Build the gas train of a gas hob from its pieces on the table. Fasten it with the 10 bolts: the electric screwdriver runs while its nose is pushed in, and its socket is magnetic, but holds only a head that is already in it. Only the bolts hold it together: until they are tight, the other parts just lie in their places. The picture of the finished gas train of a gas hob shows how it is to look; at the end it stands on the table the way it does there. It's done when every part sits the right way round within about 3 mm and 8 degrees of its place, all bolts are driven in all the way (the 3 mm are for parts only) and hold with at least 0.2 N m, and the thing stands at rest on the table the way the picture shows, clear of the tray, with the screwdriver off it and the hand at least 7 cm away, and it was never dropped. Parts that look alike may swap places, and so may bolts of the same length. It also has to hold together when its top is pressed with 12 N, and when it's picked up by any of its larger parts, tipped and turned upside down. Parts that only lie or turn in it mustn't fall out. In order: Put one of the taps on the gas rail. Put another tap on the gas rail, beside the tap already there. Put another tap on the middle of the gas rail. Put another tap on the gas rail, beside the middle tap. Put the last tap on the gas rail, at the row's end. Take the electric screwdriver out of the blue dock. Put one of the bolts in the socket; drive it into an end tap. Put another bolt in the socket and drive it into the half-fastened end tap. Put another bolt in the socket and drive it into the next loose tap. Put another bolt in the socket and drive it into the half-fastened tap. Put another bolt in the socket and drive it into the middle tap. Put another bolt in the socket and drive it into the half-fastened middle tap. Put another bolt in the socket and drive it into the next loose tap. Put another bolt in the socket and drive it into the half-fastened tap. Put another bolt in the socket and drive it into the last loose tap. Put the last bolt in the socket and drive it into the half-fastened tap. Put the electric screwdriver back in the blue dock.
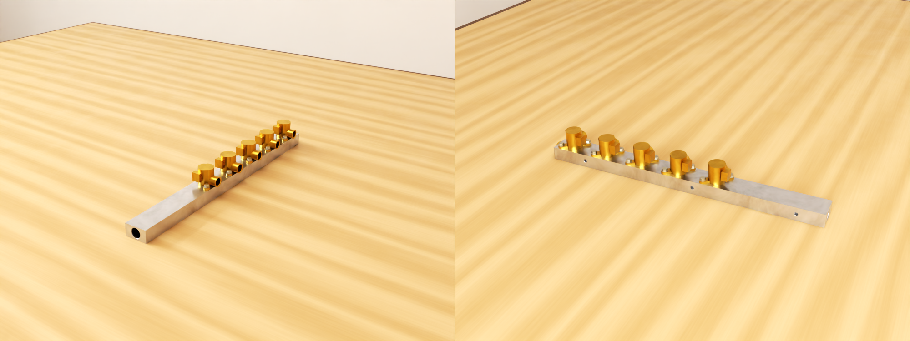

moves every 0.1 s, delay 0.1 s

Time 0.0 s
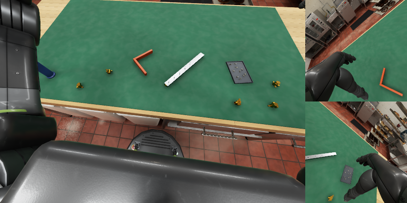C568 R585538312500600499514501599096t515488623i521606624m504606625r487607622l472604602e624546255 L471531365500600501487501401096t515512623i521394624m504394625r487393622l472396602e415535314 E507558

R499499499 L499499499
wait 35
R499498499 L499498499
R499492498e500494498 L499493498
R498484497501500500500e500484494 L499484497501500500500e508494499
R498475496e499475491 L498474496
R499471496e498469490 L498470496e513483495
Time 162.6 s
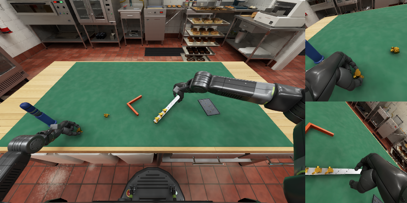C549 R537612359501600499466501594018t514524624i515570625m506544574r490540566l479539559e612551294 L387640319537591521547501412013t515473624i515434626m507457574r490460566l479461559e382596210 E500546

Li500506500
Lt500499500i500501499
Lt500497499i501505498
Lt501492498i502509497m500500497r500500497l500500498
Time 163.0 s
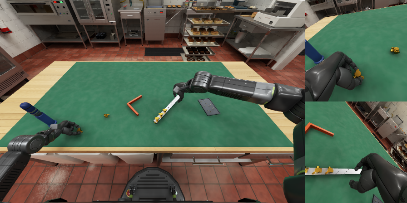C549 R537612359501600499466501594018t514524624i515570625m506544574r490540566l479539559e611551294 L387640319537591521547501412011t515472624i515436626m507457574r490460566l479461559e382596210 E500546

Li501509498l501500497
Lm500500497r500500497
Lm500500497r500500497l501499497
Lm500500497r500500497
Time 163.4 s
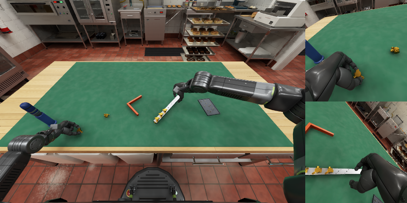C549 R537612359501600499466501594018t514524624i515570625m506544574r490540566l479539559e612551294 L387640319537591521547501412010t515472624i515437625m507456571r490460562l479461556e382596210 E500546

Lm500500497l500500498
Lm500500497r500500497l500500498
Lm500500497l500500498
Lm500500497r500499497l500499498
Lm500500497l500499498
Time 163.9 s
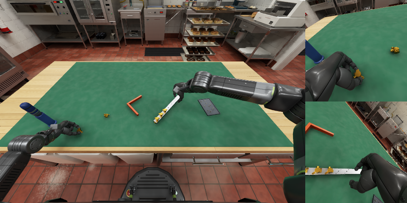C549 R537612359501600499466501594018t514524624i515570625m506544574r490540566l479539559e612551294 L387640319537591521547501412010t515472624i515437625m507456566r490460558l479460553e382596210 E500546

hold
L501497500m500499498r499499499l500499499
L501495500
L501488500r500498499
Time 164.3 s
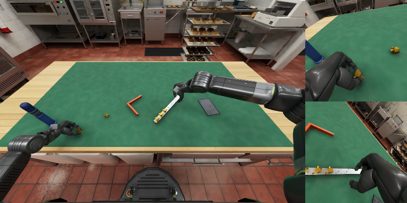C549 R537612359501600499466501594018t514524624i515570625m506544574r490540566l479539559e612551294 L387640319537591521547501412010t515472624i515437625m507456563r490459557l479459551e382596210 E500546

L501482500
L504476501500501500500
L509475502500502500500
L517477505500504500500
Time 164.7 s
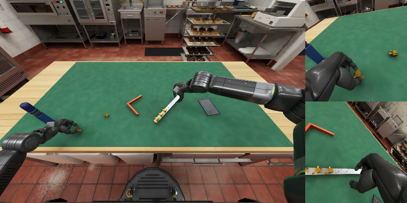C549 R537612359501600499466501594018t514524624i515570625m506544574r490540566l479539559e612551294 L388633320537591520547501412011t515472624i515437625m507455563r490457556l478458551e380594210 E500546

L526480508500507500500
L535487511500509500500
L541493513500511500500
L545497515500512500500
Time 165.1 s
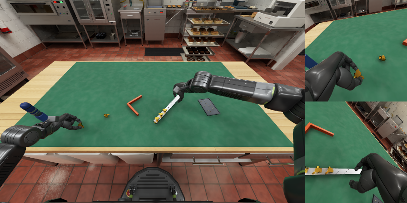C549 R537612359501600499466501594018t514524624i515570625m506544574r490540566l479539559e612551294 L399626323539591517538501407011t515472624i515437625m507455563r490457556l478458551e377593217 E500546

L545498515500513500500
L545499515500512500500
L545500515500512500500
L545499515500512499500
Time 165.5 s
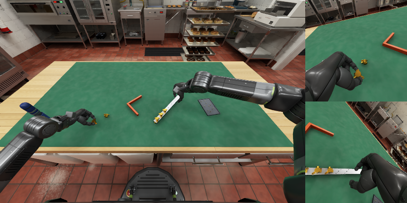C549 R537612359501600499466501594018t514524624i515570625m506544574r490540566l479539559e611551294 L417626329541591509521501402011t515472624i515437625m507455563r490457556l478458551e376594229 E500546

L546498515500513499500
L547497515500513499500
L547497515501513500500
L546497515501512500500t500491498
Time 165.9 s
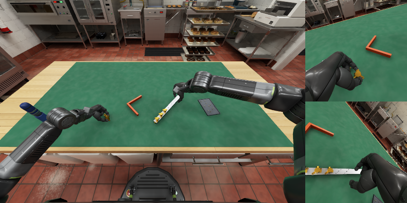C549 R537612359501600499466501594018t514524624i515570625m506544574r490540566l479539559e611551294 L433626334542591502506500400011t515472624i515437625m507455563r490457556l478458551e379598240 E500546

L547498514500512500500
L546499514500512500500
L546498514500512500500t501492498
L545498514501512500500
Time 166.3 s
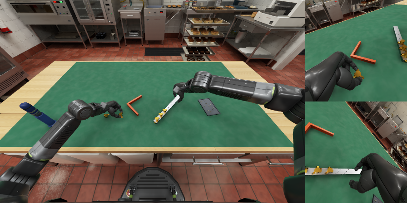C549 R537612359501600499466501594018t514524624i515570625m506544574r490540566l479539559e611551294 L454626341542591494486500401010t514471624i515437625m507455563r490457556l478458551e390606259 E500546

L545497514501512500500
L546497514500513499500
L547497514500513499500
L548497515500512500500
